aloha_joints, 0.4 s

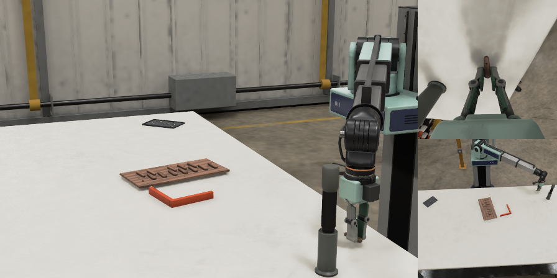R joints -55 85 188 190 0 -85 -49, 534 681 31, 0 0 -100, -97 -23 0, 14. Torso joints 600. Base. Camera 1272 1816 601, -31 -91 -26, -95 33 -1
[-0.952, 1.486, 0.188, 0.190, 0.003, -1.485, -0.853, 0.14, 0.600, 0.000, 0.000, 0.000]

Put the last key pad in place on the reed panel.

[-0.861, 1.519, 0.172, 0.175, 0.003, -1.518, -0.944, 0.00, 0.600, 0.000, 0.000, 0.000]
